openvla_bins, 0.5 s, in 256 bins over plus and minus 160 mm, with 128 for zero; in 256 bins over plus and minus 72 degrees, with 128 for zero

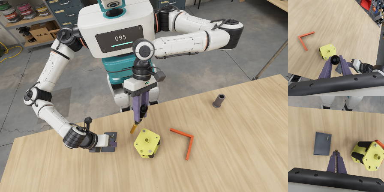R -160 256 723, 37 40 84, 93 -17 -33, 5. L -15 80 555, -4 88 47, -66 33 -67, 29. Base. Camera 799, -11 -55 -83

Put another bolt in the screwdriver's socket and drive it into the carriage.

157 108 108 169 167 145 0 128 128 128 128 128 128 39 128 128 128
